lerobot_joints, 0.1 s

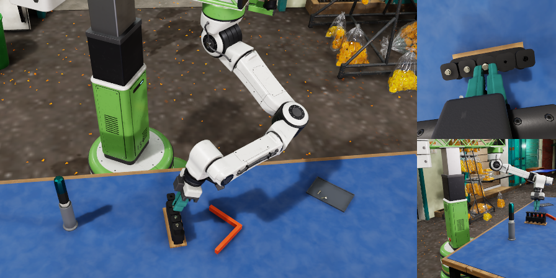R joints 23 69 90 97 -79 -74 29, 380 -485 110, -30 -20 -93, -55 84 0, 8. Torso joints 400. Base. Camera 751 -1339 1275, -23 69 -68, 93 36 5
{"j1.pos": 22.8, "j2.pos": 68.7, "j3.pos": 90.0, "j4.pos": 97.2, "j5.pos": -78.8, "j6.pos": -73.8, "j7.pos": 28.5, "grip.pos": 9, "t1.pos": 399.8, "forward.pos": 0.0, "left.pos": 0.0, "turn_left.pos": 0.0}

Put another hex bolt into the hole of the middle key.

{"j1.pos": 22.6, "j2.pos": 68.5, "j3.pos": 90.1, "j4.pos": 97.3, "j5.pos": -78.5, "j6.pos": -73.6, "j7.pos": 28.5, "grip.pos": 0, "t1.pos": 399.8, "forward.pos": 0.2, "left.pos": 0.1, "turn_left.pos": 0.0}
